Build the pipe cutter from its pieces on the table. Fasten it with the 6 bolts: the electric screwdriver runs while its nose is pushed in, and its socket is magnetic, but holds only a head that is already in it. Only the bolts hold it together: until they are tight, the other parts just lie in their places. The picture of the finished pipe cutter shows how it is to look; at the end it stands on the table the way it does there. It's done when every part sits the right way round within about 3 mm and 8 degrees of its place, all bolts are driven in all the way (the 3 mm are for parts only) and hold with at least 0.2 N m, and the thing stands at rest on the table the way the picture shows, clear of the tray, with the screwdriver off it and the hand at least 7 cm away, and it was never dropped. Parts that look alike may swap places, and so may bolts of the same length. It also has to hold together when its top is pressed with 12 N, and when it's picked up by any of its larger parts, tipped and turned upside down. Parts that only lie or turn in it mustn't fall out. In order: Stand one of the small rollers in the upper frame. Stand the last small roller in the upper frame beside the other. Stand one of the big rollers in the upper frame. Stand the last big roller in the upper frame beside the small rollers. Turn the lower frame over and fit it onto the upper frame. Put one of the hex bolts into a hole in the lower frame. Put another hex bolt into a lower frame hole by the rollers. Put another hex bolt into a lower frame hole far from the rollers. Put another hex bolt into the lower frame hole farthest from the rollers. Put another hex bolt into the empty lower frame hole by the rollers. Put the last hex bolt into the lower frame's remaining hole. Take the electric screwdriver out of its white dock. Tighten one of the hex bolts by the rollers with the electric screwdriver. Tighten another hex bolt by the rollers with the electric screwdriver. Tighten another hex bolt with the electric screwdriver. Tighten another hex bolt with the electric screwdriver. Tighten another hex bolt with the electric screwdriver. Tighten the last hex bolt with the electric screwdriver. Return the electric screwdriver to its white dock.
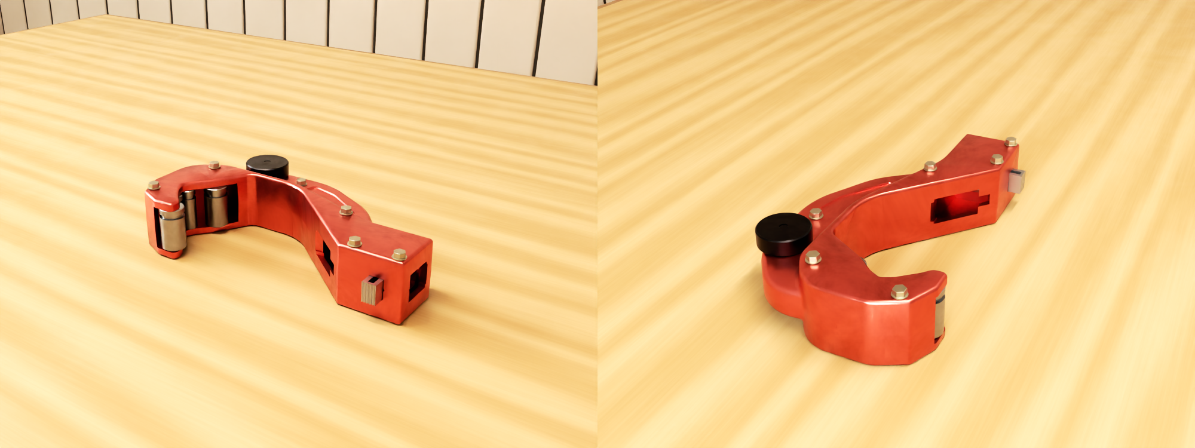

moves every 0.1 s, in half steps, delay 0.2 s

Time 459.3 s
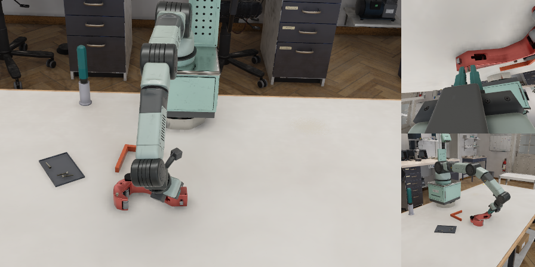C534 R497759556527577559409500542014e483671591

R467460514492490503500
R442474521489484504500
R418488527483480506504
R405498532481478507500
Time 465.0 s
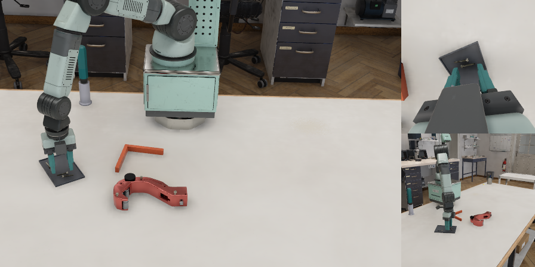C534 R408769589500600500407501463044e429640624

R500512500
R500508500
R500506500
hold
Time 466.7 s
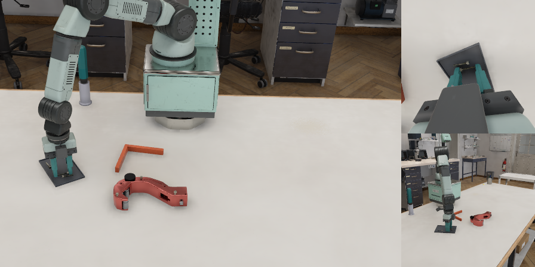C534 R408772589500600500407500463035e429642623

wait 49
R501494502
R499484503
R499476503500496500500
R501478502500490500500
R501484504500480500500
R499488504500468500500
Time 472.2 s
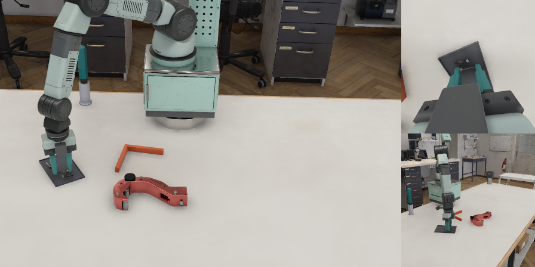C534 R408769590500600500408500462035e429640624

R499494509502458499500
R500498511502450499500
R501500510500450500500
R500502511500454500500
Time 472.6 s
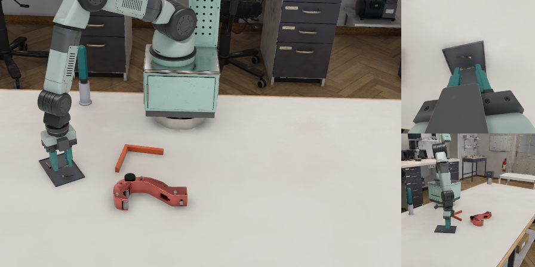C534 R408767591500600500416500446035e428638627

R500506506500462500500
R499510504500468500500
R501512504500476500500
R501512504500486500500
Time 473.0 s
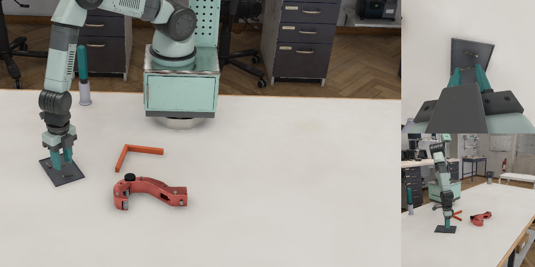C534 R408767593500600501442501418035e425638630

R501510502
hold
R500502500500500500500
hold
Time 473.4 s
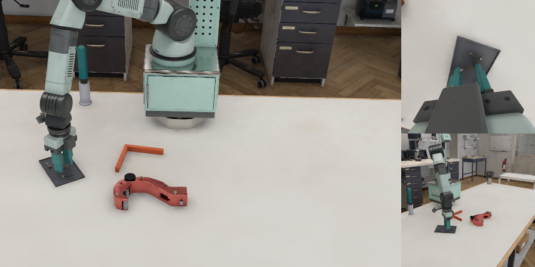C534 R408770594500600501453501412035e424640630

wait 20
R497504499
R497508497500498500500
R497510499
R500508500
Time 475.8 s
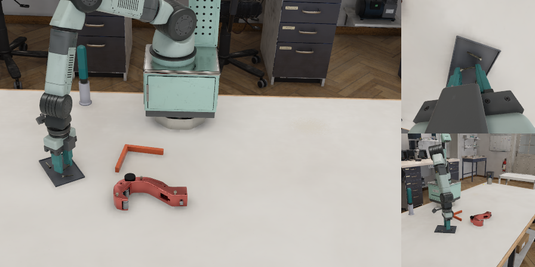C534 R408771593500600501453501412035e424640630

hold
R502504499
R500506500
R500506500
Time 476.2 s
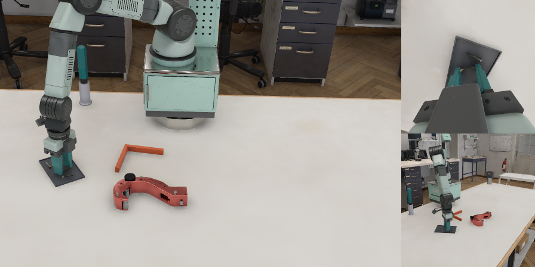C534 R408772593500600501454501411035e423642630

R500500500
hold
hold
hold
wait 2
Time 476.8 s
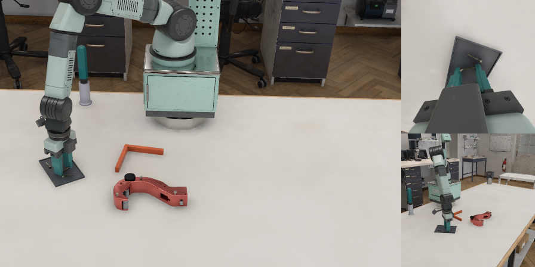C534 R408772593500600501454501411035e423642629

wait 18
R500500500500500500514
R500500500500500500509
hold
hold
hold
hold
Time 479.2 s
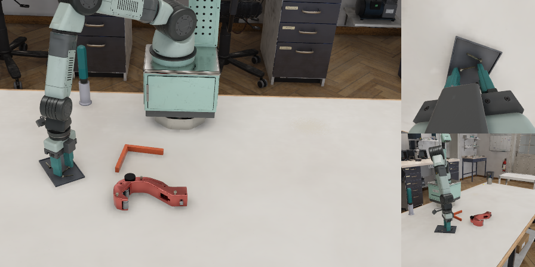C534 R408772593500600501454501411044e423642629

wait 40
R500498500
R501488502
R501476502500502500500
R500466500500506500500
R501464497500512500500
R502468499500526500500
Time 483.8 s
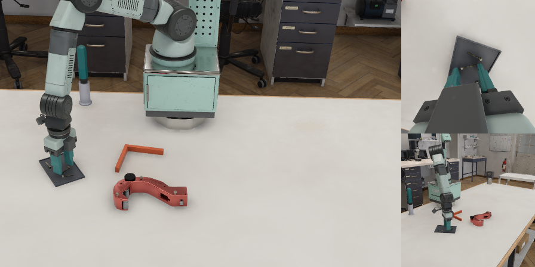C534 R408770593500600501453501412044e424640630

R503476501500540500500
R503482501499552498500
R502484499497558497503
R504486501494560496500
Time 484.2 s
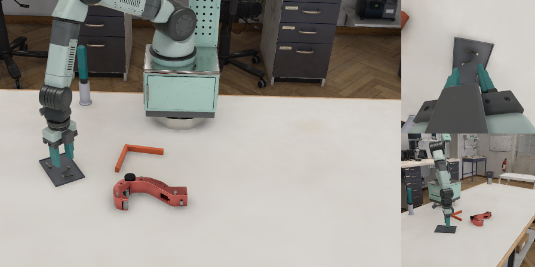C534 R408763593500600501437500422044e427635631

R505488502489560493494
R504490501482558492500
R504492499476554492500
R504492499469554492495
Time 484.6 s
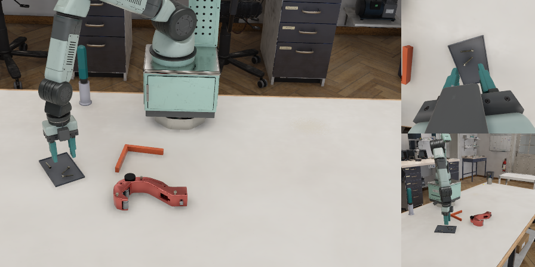C534 R409760594503600495410500457047e428631633

R502492499464552494500
R502490499459548498494
R503490501456546503500
R502492499458542507494
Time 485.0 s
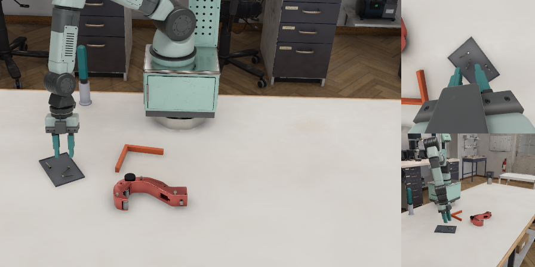C534 R410758593501596473400500496033e422629643

R502498499460540508500
R502506499463536509495
R499514498470530511494
R499528498478524510500
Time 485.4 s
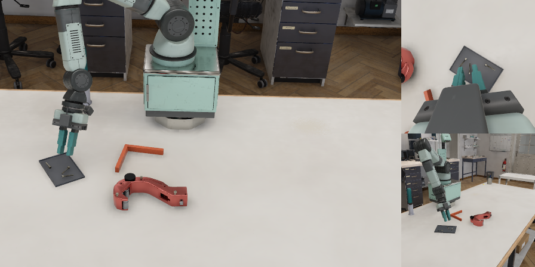C534 R410757593484583447404500529021e413633657

R498536501488514507500
R498532501492508503500
R498522501
R500512500
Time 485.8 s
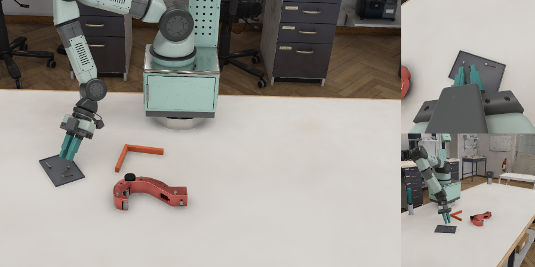C534 R410761593469573439411500545015e406647658

hold
hold
hold
hold
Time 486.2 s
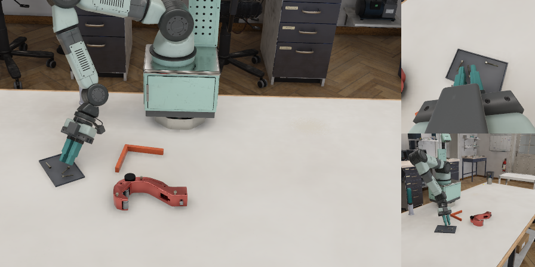C534 R410765593467571438412501547015e405651658

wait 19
R499502498
R499506498
R500510500
R501510502
R503510501
R502512499
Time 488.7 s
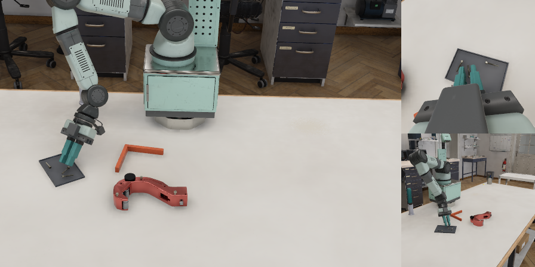C534 R410766593467571438412501547015e405652657

R502512499
R502510499
R500506500
R500504500
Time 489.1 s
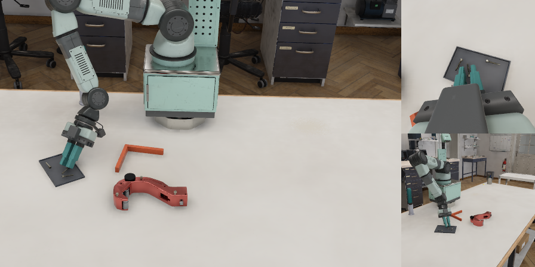C534 R410769593467571438412501547015e404654657

R500504500
R501504497
R500500500
hold
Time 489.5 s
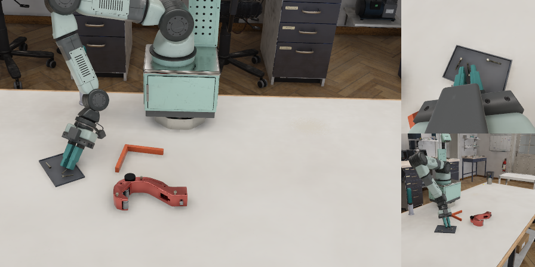C534 R410770593467571438412501547015e404655656

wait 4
R499500498500500500494
hold
hold
R502500499500500500497
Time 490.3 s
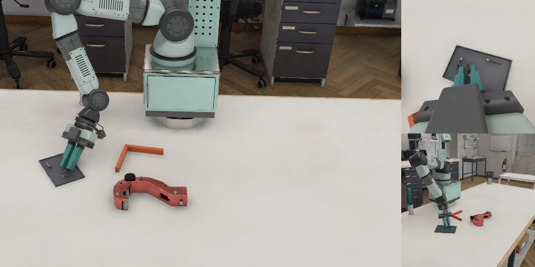C534 R410770593467571438412501547015e404655656

hold
R500500500500500500497
hold
hold
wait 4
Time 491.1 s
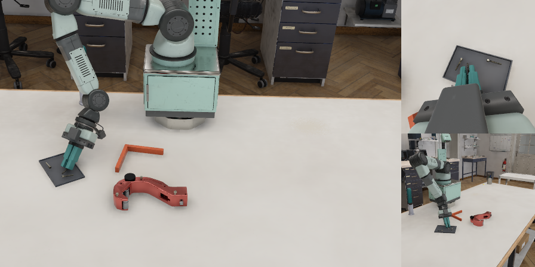C534 R410770593467571438412500547009e404655656

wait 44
R501490502
R501478502
R501462502
R505452502502498499500
R519444495508492497500
R540442486516482492500
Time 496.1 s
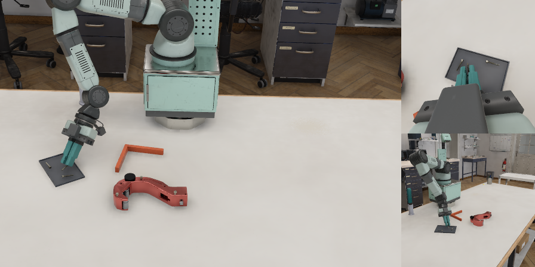C534 R410767593467571438412500547009e405651657

R560446476524474489500
R576454469532468489500
R587462464539462490500
R586468467540462492500
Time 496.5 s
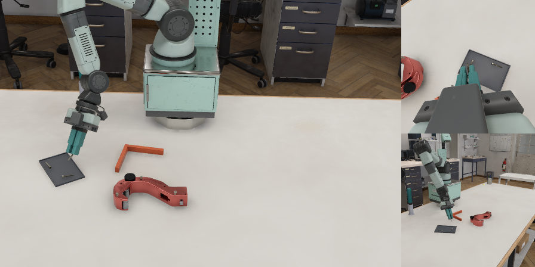C534 R418753591478579442407501536009e415632653

R588472466538464495500
R586474467537464497500
R587478469538464499500
R583480472539462503500
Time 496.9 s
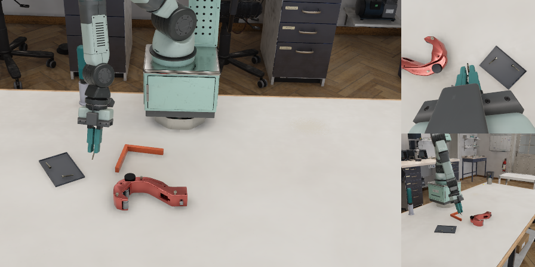C534 R437746583497593464400500509009e440616636

R587482471541460507500
R589488470542460510500
R595496468541460513500
R599498469540460516500
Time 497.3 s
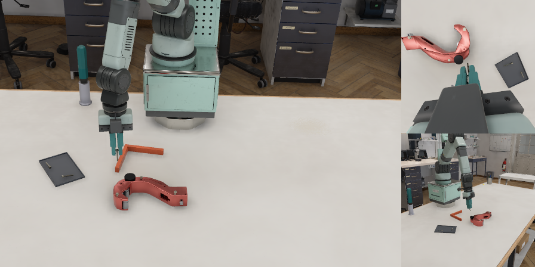C534 R456741576502600492402500480009e470613621

R597504469538460518500
R598512465537460521500
R592516467534460524500
R594518471533460526500
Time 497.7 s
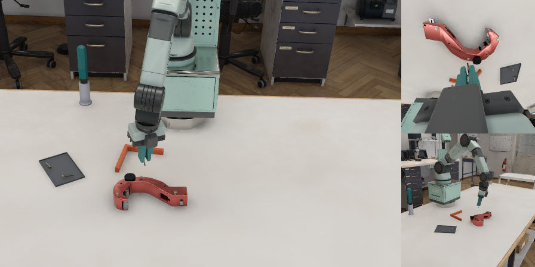C534 R477740569489597521412501452009e493622610

R589524475528462526500
R575530477523468523500
R560534478518474521500
R543534483512482515500
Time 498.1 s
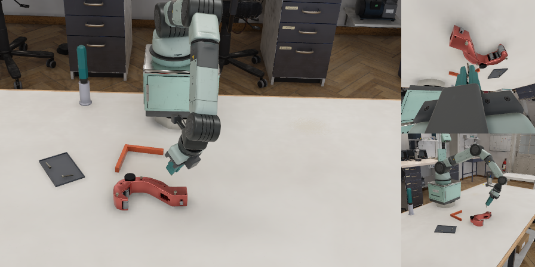C534 R497744562463586536430501428009e512640602

R527532486505488509500
R510526492501494504500
R502518495
R499508498500500500500
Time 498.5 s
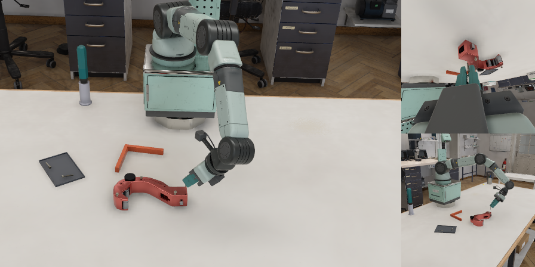C534 R507751558448577538442501419009e523657600

R500502500
hold
hold
hold
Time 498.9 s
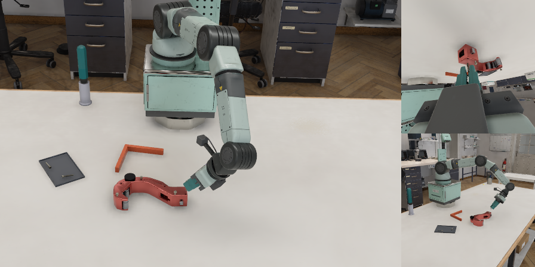C534 R507754558447576538442500418009e523660599

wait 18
R499500498
R497502499
R497504499
R499506498
R499506498
R500506500
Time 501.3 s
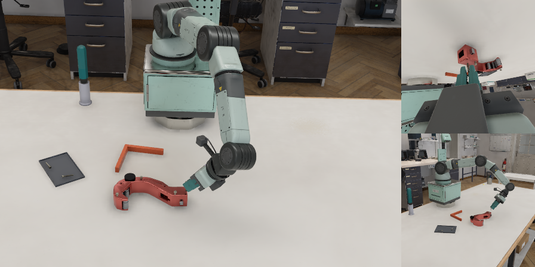C534 R507754558447576538442501418009e523660599

R500504500
hold
R500502500
hold
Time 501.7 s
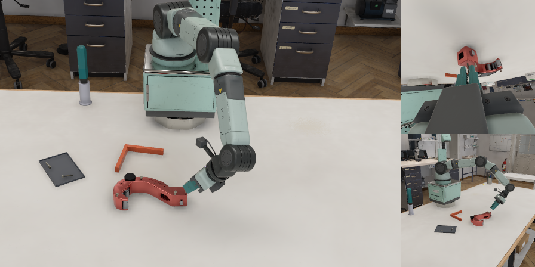C534 R507755558447576538442501418009e523661599

R500502500
R500502500
R498502501
R498502501
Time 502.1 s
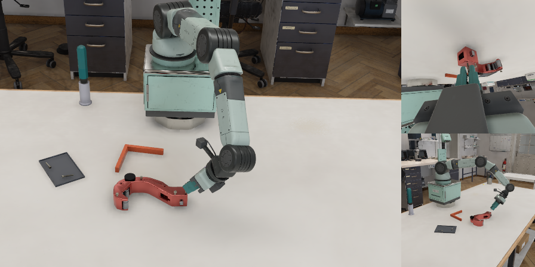C534 R507756558447576538442500418009e523662599

R499502498
hold
hold
R501502502
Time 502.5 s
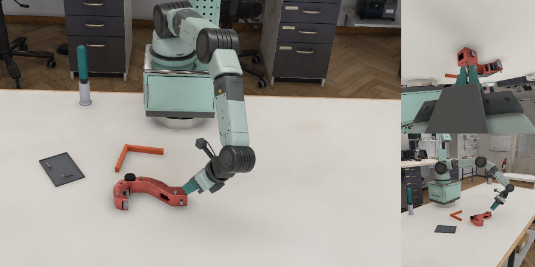C534 R506756558447576538442500418009e523662599

hold
R502502499
hold
R500502500
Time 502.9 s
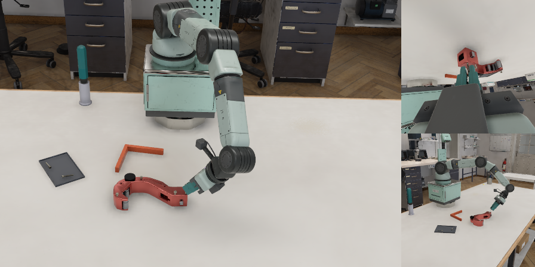C534 R507756558447576538442500418009e523662599

R499504503
R499506503
R500500500
hold
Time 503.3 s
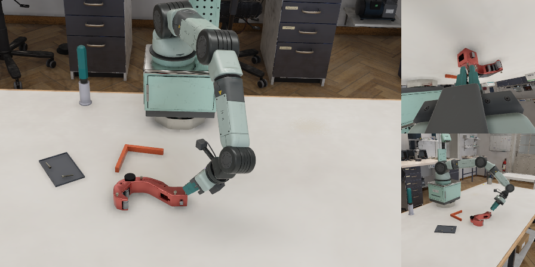C534 R507757558447576538442500418009e523663599

hold
hold
hold
hold
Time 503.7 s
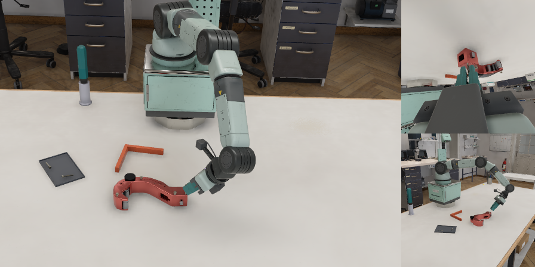C534 R507757558447576538442500418009e523663599

hold
hold
hold
hold
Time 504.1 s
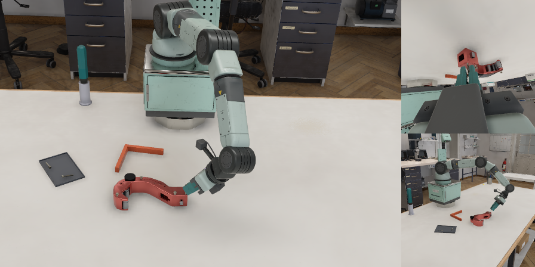C534 R507757558447576538442500418009e523663599

hold
hold
hold
hold
